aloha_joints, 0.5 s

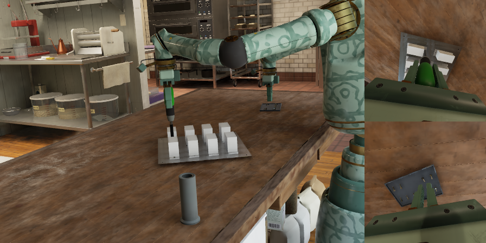R joints 74 57 -86 79 104 -85 -140, 513 -404 40, 0 0 -100, 14 -99 0, 9. L joints 79 43 -61 66 113 -121 -86, 590 378 181, 0 0 -100, 57 -82 0, 34. Torso joints 306. Base. Camera -202 1546 476, 52 -82 -25, -85 -52 -7
[1.385, 0.758, -1.066, 1.149, 1.966, -2.120, -1.501, 0.31, 1.288, 0.988, -1.500, 1.378, 1.815, -1.475, -2.441, 0.08, 0.306, 0.000, 0.000, 0.000]

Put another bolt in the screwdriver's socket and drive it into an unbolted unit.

[1.377, 0.759, -1.064, 1.155, 1.958, -2.110, -1.503, 0.01, 1.288, 0.988, -1.500, 1.378, 1.815, -1.474, -2.442, 0.09, 0.306, 0.000, 0.000, 0.000]
